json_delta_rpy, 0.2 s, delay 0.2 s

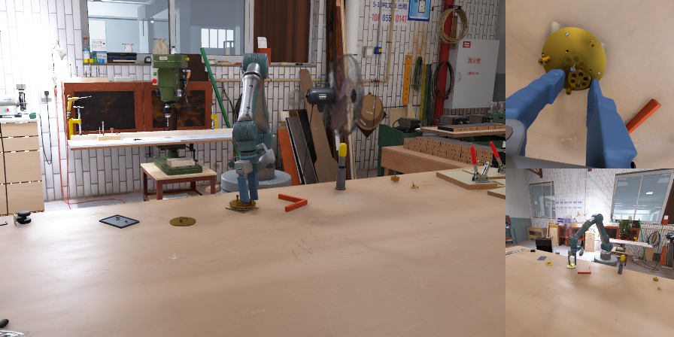R 485 -232 41, 7 11 -99, -51 86 6, 41. Base. Camera 2068 -943 534, -89 40 -22, 41 91 1

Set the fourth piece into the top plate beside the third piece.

{"arm": {"position": {"x": 0.1, "y": -1.4, "z": 8.2}, "rotation": {"roll": -0.3, "pitch": 1.3, "yaw": -9.5}, "grip": 0.42}}
